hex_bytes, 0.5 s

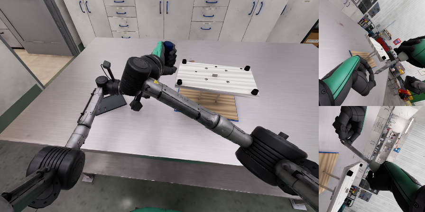R 63 250 403, 86 32 41, -43 1 90, 0, tips 35 64 103, 20 39 66, 6 37 67, -10 33 61, -22 32 59. L -24 374 385, 74 5 -68, -67 -10 -74, 0, tips 17 -40 105, 19 -53 108, 7 -45 63, -10 -43 56, -22 -41 51. Base. Head 7 39. Camera 490, -1 75 66, 100 2 0

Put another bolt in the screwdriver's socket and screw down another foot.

7E38EC7E744875D796FFF800800800800800800800800800800800800800800800800800800800800800FFF800800800800800800800800800800800800800800800800800800800800
